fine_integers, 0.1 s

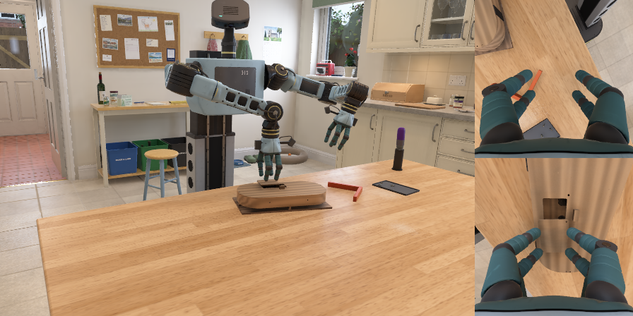R 453 -56 857, 0 0 -100, 96 -29 0, 37, tips 19 -27 131, 19 27 131, -19 26 131, -19 -27 131. L 403 294 929, -17 -30 -94, -87 50 0, 62, tips 18 39 131, 19 -39 131, -19 -39 131, -19 39 131. Base. Camera 1449 -787 1228, -83 50 -25, 51 86 2
45255,-5604,85719,-25200,-18739,-102,3711,1853,-2670,13133,1857,2661,13094,-1857,2644,13102,-1857,-2659,13105,40293,29369,92891,14174,-24478,2471,6241,1838,3935,13103,1857,-3926,13102,-1857,-3884,13083,-1857,3875,13072,0,0,0

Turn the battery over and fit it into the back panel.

45229,-5700,85370,-25200,-18737,-101,3731,1853,-2659,13115,1857,2662,13111,-1857,2684,13109,-1857,-2700,13112,40295,29366,92891,14176,-24478,2471,6208,1838,3922,13102,1857,-3960,13104,-1857,-3851,13081,-1857,3904,13074,2,-7,-2
